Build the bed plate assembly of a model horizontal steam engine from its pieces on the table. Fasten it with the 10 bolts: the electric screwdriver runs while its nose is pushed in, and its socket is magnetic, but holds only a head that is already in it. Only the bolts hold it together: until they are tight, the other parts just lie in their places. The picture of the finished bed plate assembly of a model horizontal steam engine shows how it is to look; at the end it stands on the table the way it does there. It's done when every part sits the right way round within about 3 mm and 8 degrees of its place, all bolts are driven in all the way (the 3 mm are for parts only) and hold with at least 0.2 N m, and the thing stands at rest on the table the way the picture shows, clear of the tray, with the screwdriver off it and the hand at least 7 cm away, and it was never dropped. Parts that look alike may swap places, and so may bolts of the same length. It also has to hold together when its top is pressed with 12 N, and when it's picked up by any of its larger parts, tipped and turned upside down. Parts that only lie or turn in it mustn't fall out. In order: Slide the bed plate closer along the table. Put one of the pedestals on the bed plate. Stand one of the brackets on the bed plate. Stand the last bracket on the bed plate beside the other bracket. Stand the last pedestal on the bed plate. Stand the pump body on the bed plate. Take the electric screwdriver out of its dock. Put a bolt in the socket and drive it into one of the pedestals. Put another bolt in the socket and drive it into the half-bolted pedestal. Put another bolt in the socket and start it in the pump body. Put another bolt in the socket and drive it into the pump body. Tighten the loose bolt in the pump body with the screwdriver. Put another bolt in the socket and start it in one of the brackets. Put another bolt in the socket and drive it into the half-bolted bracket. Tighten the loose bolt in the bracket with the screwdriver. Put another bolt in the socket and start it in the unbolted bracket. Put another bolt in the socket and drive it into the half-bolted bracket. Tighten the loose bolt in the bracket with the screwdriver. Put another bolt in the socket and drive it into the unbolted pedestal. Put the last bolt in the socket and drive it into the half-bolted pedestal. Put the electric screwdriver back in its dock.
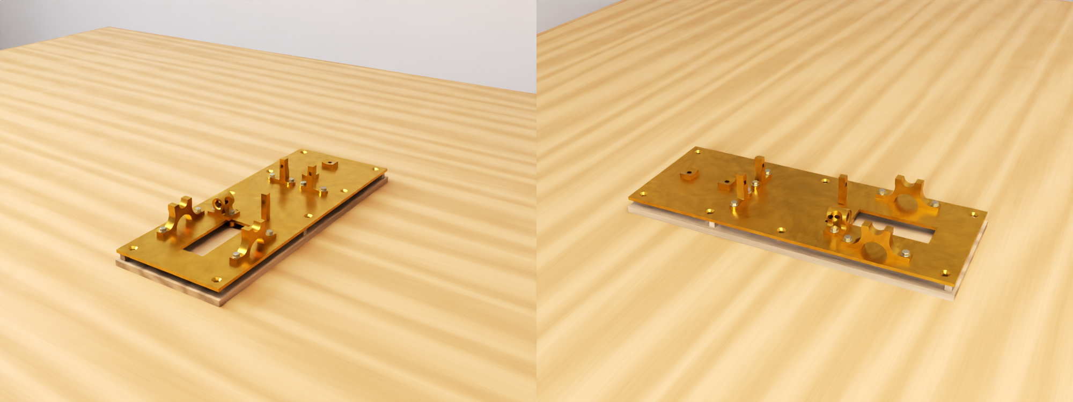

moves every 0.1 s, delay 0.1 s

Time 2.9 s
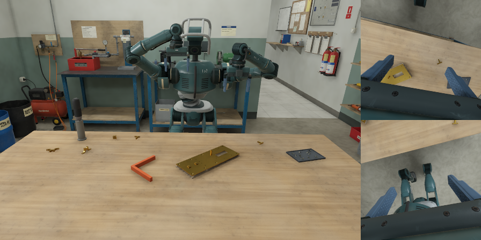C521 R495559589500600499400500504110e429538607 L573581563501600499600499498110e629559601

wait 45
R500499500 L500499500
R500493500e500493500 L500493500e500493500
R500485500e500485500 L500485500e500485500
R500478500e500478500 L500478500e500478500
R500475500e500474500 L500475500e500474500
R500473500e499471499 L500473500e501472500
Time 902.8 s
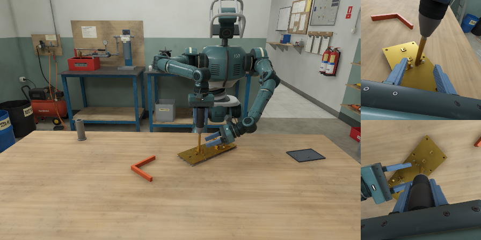C521 R523604507500600497400500496037e474544566 L530631509411545504504499600056e615565560

R500506500
hold
hold
R500506500
hold
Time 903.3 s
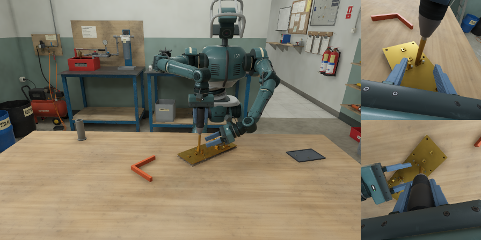C521 R523604507500600497400500496037e474544566 L530630509411545504504499600056e615565560

hold
hold
hold
R500506500
hold
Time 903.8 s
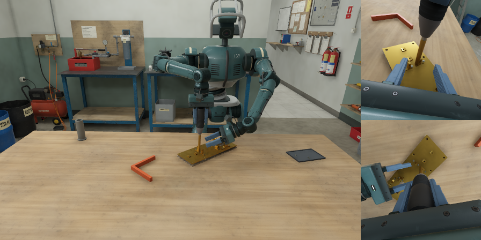C521 R523604507500600497400500496037e474544566 L530630509411545504504499600056e615565560

R501506499
hold
R500506500
hold
hold
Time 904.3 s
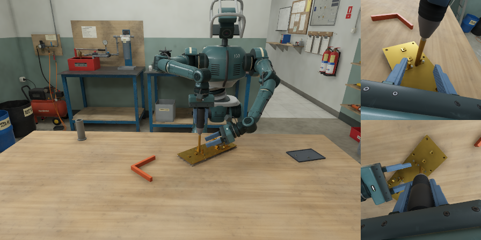C521 R523604507500600497400500496037e474544566 L530630509411545504504499600056e615565560

hold
hold
R500506500
hold
hold
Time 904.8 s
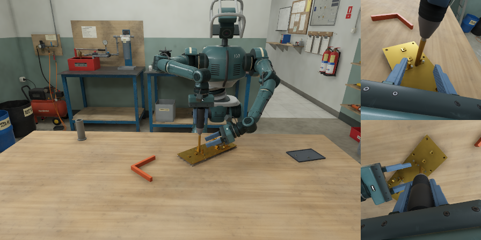C521 R523605507500600497400500496037e474544566 L530630509411545504504499600056e615565560

hold
hold
hold
hold
hold
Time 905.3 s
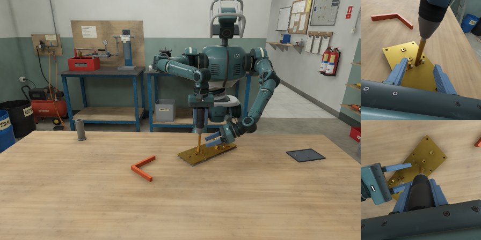C521 R523605507500600497400500496037e474545566 L530630509411545504504499600056e615565560

hold
R500505500
R500503500
R500500500
R500499500
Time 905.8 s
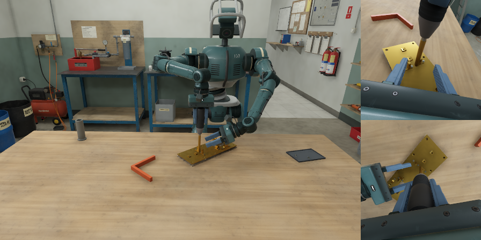C521 R523604507500600497400500496037e474544566 L530631509411545504504499600056e615565560

R500500500
R500500500
hold
hold
hold
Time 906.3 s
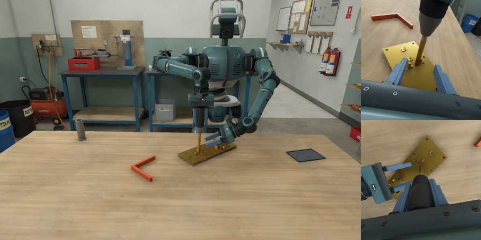C521 R523604507500600497400500496037e474544567 L530631509411545504504499600056e615565560

hold
hold
hold
hold
hold
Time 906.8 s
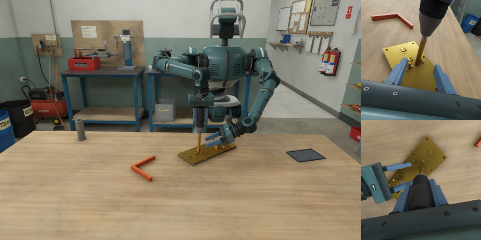C521 R523604507500600497400500496037e474544567 L530631509411545504504499600056e615565560

hold
hold
hold
hold
hold
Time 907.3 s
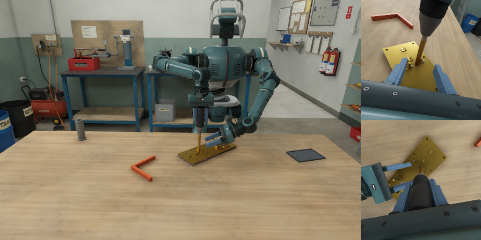C521 R523604507500600497400500496037e474544567 L530631509411545504504499600056e615565560

hold
hold
hold
hold
hold
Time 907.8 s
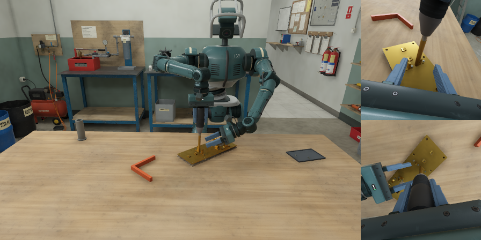C521 R523604507500600497400500496037e474544567 L530631509411545504504499600056e615565560

hold
hold
hold
hold
hold
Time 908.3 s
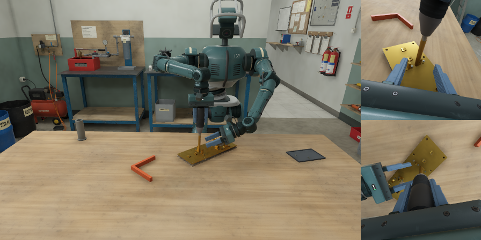C521 R523604507500600497400500496037e474544567 L530631509411545504504499600056e615565560

hold
hold
hold
hold
hold
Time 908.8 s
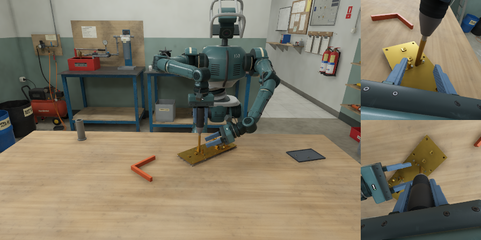C521 R523604507500600497400500496037e474544567 L530631509411545504504499600056e615565560

hold
hold
hold
hold
hold
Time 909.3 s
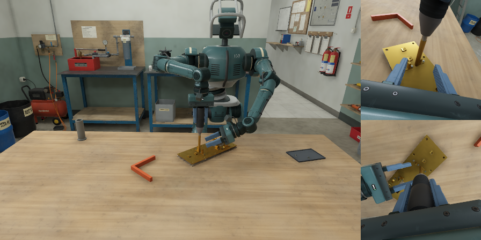C521 R523604507500600497400500496037e474544567 L530631509411545504504499600056e615565560

hold
hold
hold
hold
R500497500
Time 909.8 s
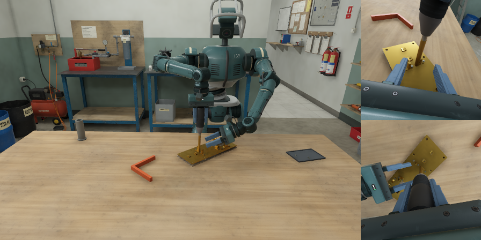C521 R523604507500600497400500496037e474544567 L530631509411545504504499600056e615565560

R501490500
R500482501
R499477504
R495483507
R490493512e488493509
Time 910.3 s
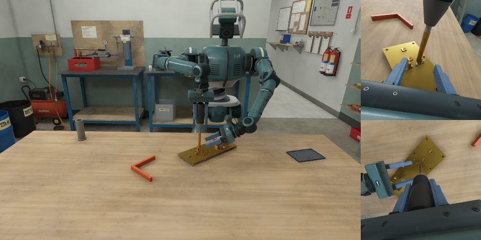C521 R523597508501600497400501496037e472541568 L530631509411545504504499600056e615565560

R491500511 L500500500
R496506506
R499509501
R500510500
R500507500
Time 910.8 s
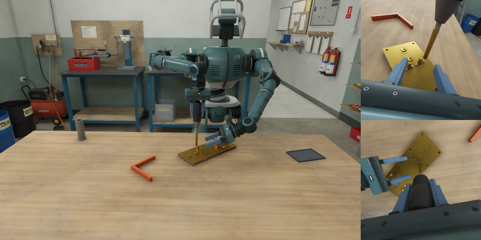C521 R520600512500600497400500496037e469542570 L530631509411545504504499600056e615565559

hold
hold
hold
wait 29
R499499500
R499500500
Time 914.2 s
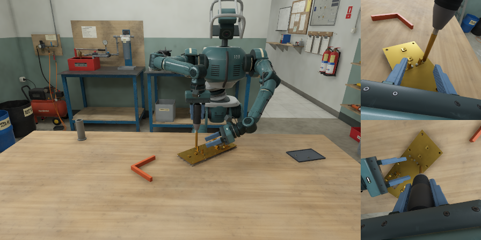C521 R519601512501600497400500496037e469542570 L530631509411545504504499600056e615565559

hold
R500500500
R500501501
R500503501
R500503501
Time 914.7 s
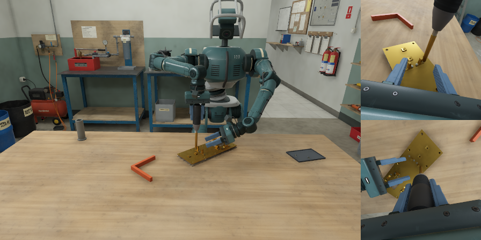C521 R519602512501600497400500496037e469543570 L530631509411545504504499600056e615565559

R500504500
R499506500
R499507500
R499508500
R500507500
